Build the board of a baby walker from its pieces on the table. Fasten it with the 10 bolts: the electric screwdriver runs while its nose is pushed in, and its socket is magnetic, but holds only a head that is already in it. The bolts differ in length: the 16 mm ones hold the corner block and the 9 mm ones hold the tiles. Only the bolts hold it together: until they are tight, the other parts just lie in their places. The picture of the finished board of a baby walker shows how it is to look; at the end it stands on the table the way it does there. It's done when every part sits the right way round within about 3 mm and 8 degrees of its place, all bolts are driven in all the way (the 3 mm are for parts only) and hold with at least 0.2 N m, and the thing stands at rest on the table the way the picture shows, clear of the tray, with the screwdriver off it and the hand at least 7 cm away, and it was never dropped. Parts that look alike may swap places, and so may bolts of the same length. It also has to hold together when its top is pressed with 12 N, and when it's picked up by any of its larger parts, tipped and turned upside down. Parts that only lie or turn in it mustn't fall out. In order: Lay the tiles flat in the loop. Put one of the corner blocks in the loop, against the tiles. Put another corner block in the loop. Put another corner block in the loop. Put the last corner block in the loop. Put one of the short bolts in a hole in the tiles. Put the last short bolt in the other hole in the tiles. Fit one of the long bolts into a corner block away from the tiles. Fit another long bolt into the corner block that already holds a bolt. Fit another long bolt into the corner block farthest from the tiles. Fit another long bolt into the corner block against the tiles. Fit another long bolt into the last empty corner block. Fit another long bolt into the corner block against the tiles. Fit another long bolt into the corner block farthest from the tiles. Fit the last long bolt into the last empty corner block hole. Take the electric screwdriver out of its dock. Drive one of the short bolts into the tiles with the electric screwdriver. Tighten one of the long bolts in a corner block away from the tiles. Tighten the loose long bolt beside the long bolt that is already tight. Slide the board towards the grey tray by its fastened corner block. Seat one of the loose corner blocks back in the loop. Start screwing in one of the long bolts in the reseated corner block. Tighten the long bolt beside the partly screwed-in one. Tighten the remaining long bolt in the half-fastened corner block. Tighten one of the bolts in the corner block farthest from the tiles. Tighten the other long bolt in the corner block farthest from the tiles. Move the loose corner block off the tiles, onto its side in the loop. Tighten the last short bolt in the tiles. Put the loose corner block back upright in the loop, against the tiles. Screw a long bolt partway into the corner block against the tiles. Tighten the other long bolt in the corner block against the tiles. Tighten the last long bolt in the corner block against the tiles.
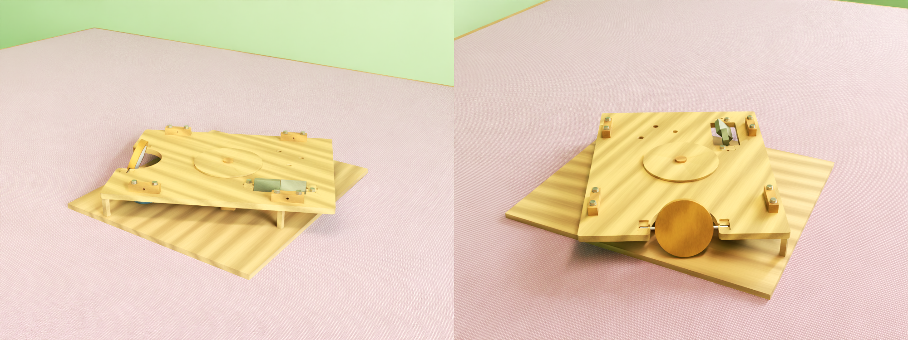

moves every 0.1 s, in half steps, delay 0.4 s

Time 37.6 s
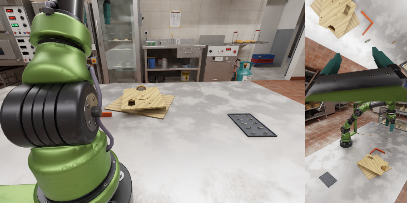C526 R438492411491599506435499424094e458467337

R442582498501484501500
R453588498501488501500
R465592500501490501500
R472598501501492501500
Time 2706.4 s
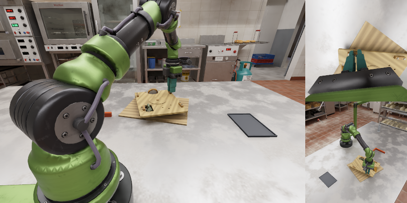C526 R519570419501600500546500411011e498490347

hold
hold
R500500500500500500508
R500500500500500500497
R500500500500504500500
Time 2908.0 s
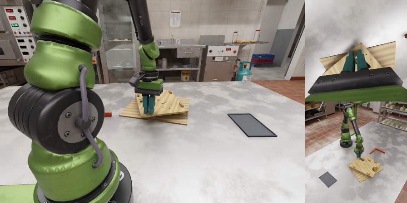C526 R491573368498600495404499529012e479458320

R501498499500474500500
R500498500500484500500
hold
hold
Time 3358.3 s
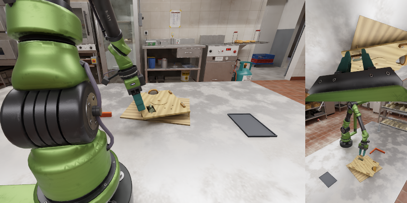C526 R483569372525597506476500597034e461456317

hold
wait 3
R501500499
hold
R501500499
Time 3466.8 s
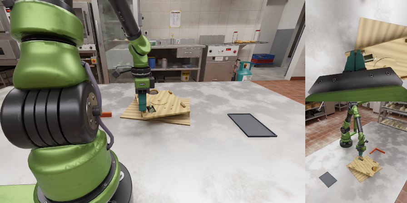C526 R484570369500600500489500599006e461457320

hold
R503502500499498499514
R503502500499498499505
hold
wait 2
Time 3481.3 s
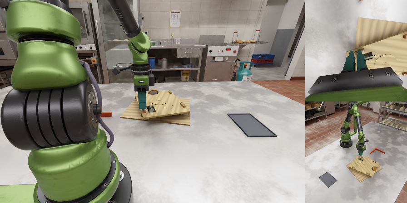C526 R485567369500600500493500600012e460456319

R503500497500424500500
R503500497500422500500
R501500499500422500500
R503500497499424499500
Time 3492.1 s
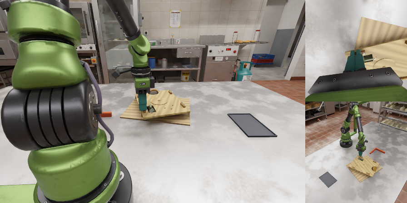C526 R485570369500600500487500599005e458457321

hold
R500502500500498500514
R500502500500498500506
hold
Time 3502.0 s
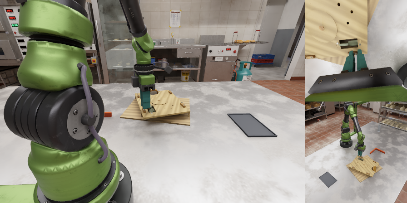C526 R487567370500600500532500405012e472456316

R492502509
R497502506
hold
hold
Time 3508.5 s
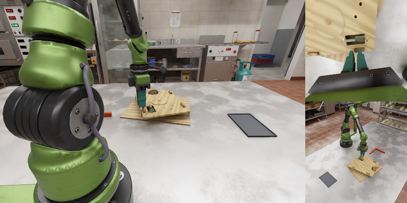C526 R483568375500600500532500405012e472457320

hold
R500500500
hold
hold
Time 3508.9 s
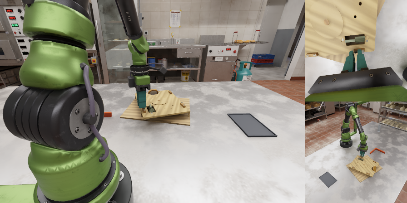C526 R483569375500600500532500405012e472457320

hold
hold
R501500501
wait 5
R499500501500500500497
hold
R500500500500500500507
hold
R500500500500500500497
hold
hold
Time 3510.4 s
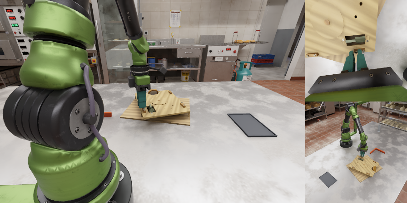C526 R483569375500600500532500405012e472457321

R500500500500500500507
R500500500500500500497
hold
hold
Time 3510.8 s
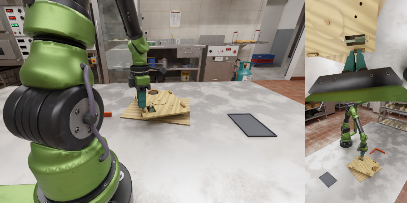C526 R483569375500600500532500405009e472457321

R500500500500500500497
hold
hold
R500500500500500500507
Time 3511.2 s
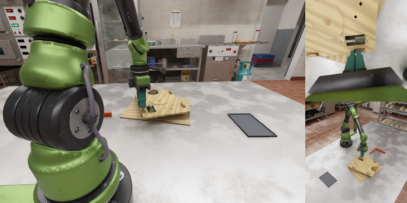C526 R483569375500600499532499405006e472457321

hold
hold
hold
hold
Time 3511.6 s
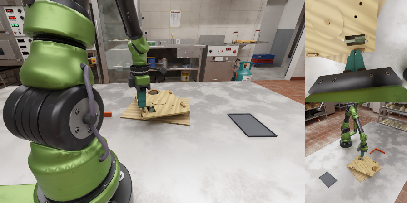C526 R483569375500600499532499405005e472457321

hold
R499502499500502500500
R499502499500510500500
R497502500500522500500
R497500500500536500500
R499502501500548500500
R499502501500556503500
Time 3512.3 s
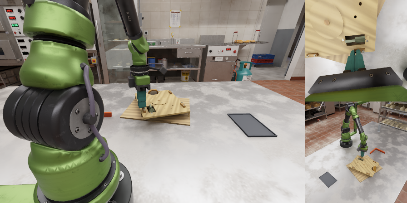C526 R483569375501600500531500405005e472457320

R499502501499556501500
R500502503500556500500
R500502503500556500500
R500502503500556500500
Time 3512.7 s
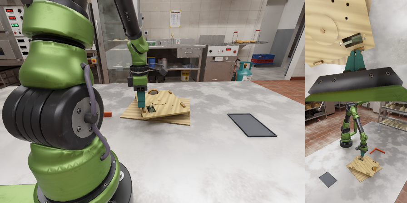C526 R483569375501600500502500400005e471457321

R500502503500556500500
R500504503500556500500
R500504503500556500500
R501504501500556500500
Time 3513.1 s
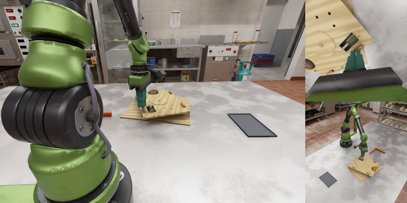C526 R483569376500600499462500408005e469458322

R501502501501556501500
R503502503500556500500
R503502503500554500500
R501502501500546500500
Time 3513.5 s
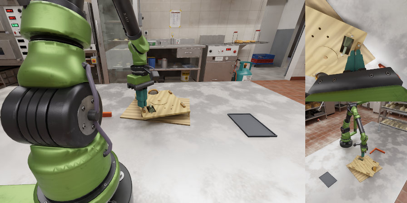C526 R484569376501600499428500431005e468458323

R501502501501534499500
R501500501500518500500
hold
hold
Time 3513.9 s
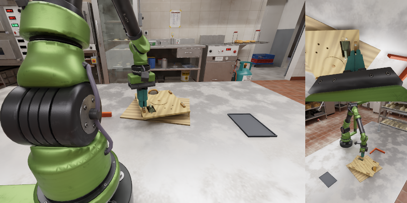C526 R484569376500600499406500465005e466458323

hold
R500500500501500499500
R500500500501500499515
R500500500500500500506
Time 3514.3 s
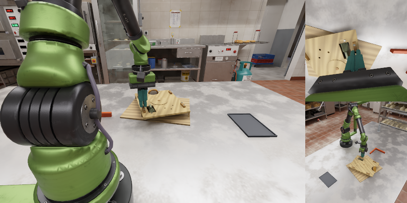C526 R484569377500600499403500476005e465458324

hold
hold
hold
R500496500
R499492501
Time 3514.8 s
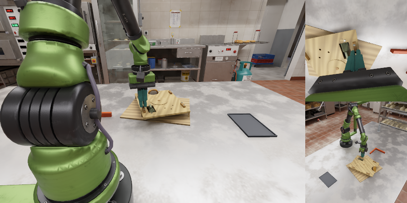C526 R484569377500600499403500476009e465458324

R499490501
R501492501
hold
R500498500500496500504
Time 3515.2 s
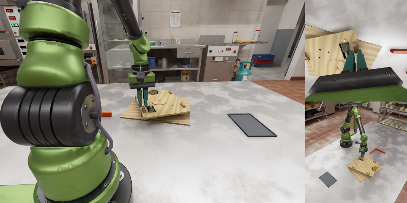C526 R484569376500600499403500476011e465458324

R499500499500484500500
R499500499500466500500
R499500499500446500497
R497500497500432500500
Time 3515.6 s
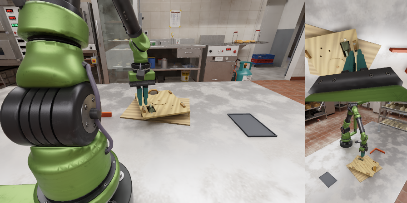C526 R484567377500600499403500476011e465458323

R496500496500426500500
R496500499500426500507
R497500497500426500500
R498500496500426500500
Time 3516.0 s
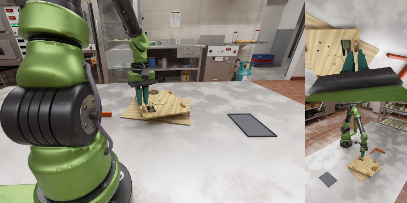C526 R484567377500600499411500454015e466458322

R500500497500426500500
R500500497499424501500
R501500496499424501500
R501502496500428500500
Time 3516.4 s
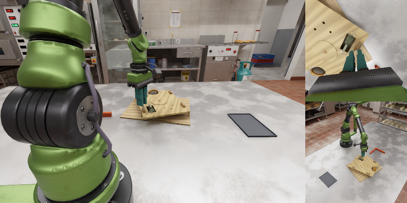C526 R483567376501600500448500415012e468457321

R500502497500442500500
R500500497500460500500
R499500499500480500500
R500500500
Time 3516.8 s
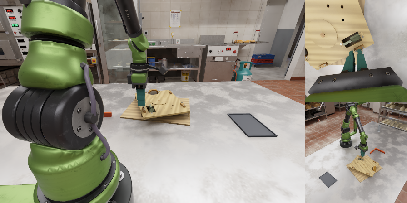C526 R483567375500600499501499400012e471457320

hold
R500500500500500500500
R500500500
hold
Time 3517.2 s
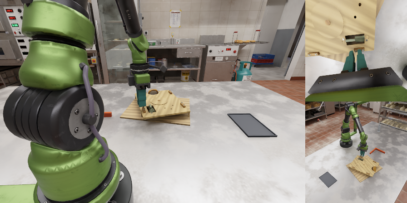C526 R483568375500600500532500405012e472457319

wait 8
R500502500
hold
R499504499
R497504500
R499506501
hold
hold
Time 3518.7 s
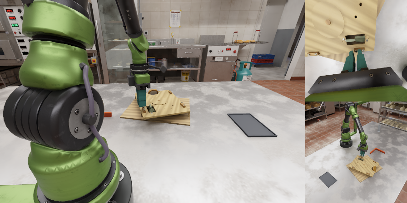C526 R483568375500600500532500405012e472457319

R500502500
hold
hold
hold
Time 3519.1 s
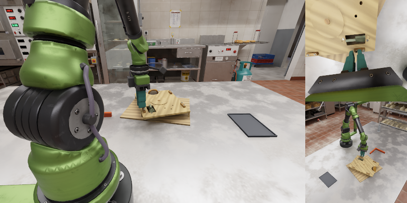C526 R483569375500600499532499405012e472457320

hold
hold
R503500500
hold
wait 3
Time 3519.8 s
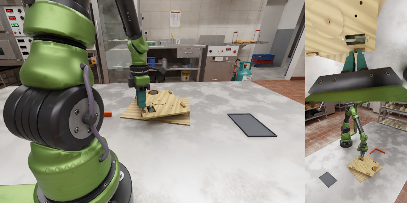C526 R483569375500600500532500405012e472457320

hold
hold
hold
R500500500500500500497
R500500500500500500507
hold
hold
R500500500500500500497
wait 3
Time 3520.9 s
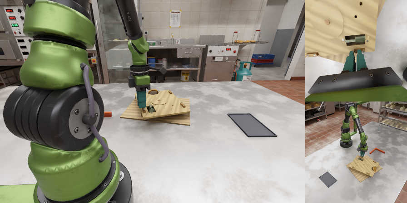C526 R483569375500600500532500405009e472457320

hold
hold
hold
hold
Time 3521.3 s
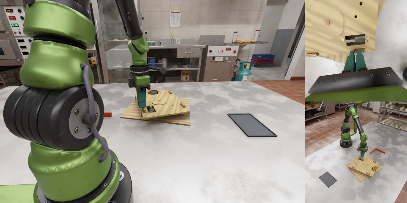C526 R483569375500600500532500405009e472457320

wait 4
R501502499
hold
R500502500500508500500
R500502500500520500500
R500502500500536500500
R500504500500548500500
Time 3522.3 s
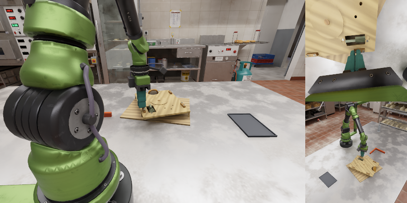C526 R483569375500600500532500405005e472457320

R500504503500554500500
R500502503500556500500
R501502501500558500500
R501502501500558500500
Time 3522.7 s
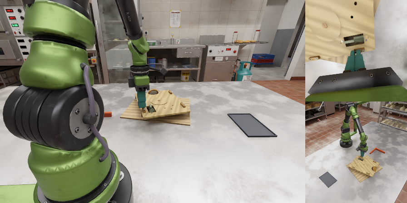C526 R483569375500600500523500403005e472457320

R501502501500556500500
R503502503500556500500e485502508
R503502503500556500500
R504502501499556499500
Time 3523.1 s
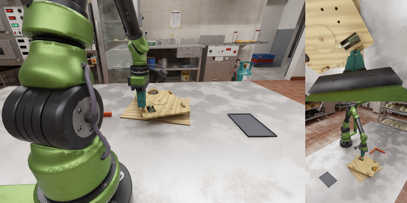C526 R483569375500600500484500401005e470458321

R504502501499556499500
R504502501500556500500
R504502501500556500500
R504502501500556500500
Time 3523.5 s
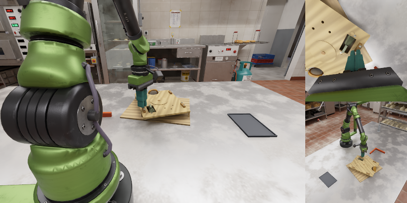C526 R484569376500600500441500419005e468458322

R503502500500548500500
R501502501500536497500
R501502501500522497500
R501502501500508500500
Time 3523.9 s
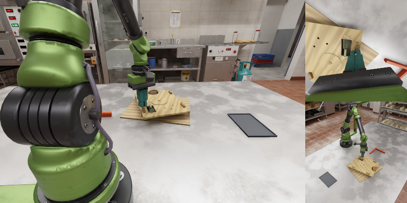C526 R484569376500600500413500450005e466458323

hold
hold
hold
R501502501501498499506
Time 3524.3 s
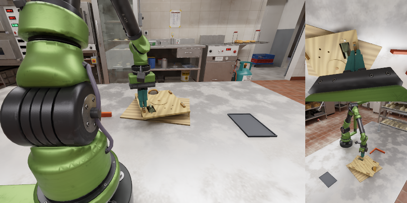C526 R484569376501600500403500476005e465458324

hold
hold
hold
hold
hold
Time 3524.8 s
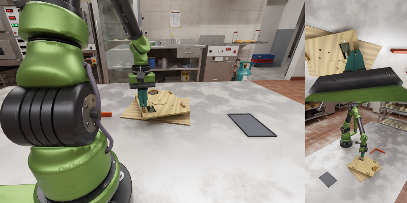C526 R484569376500600500403500477005e465458324

R500500500500500500500
R500496500
R499490501500502500500
R499490501
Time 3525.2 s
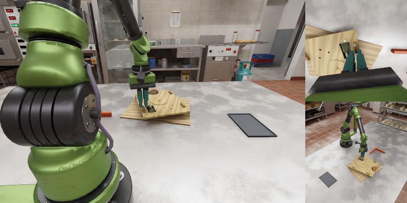C526 R485570377501600500403501476011e465458324

R500492500
hold
R500498500500498500504
R500500500500486500500
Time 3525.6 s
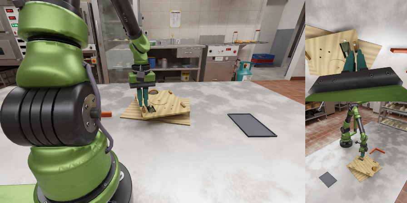C526 R484568377501600500403500477011e465458323

R499500499500470500500
R497500500500450500500
R494500500499434501504
R496500499499426501497
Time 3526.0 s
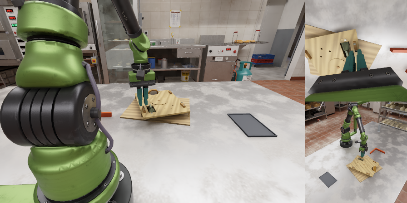C526 R484568377501600500403501476011e464458323

R496500496500424500500
R498500496500424500500
R500500497500426500507
R501500496500426500500
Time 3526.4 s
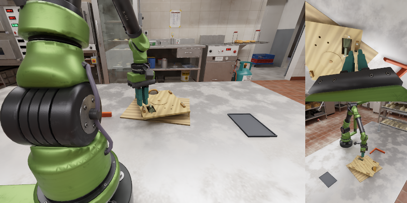C526 R484568377500600499420500440015e466458322

R500500494500426500500
R498498496500424500500
R500498497500426500500
R501500499500440500500
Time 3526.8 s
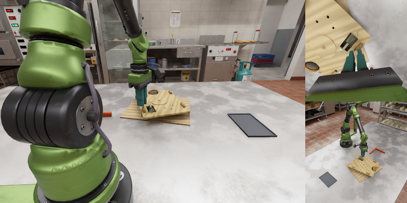C526 R483568376500600500464500407012e468457321

R501502499500456500500
R500500500499474501500
R500500500
hold
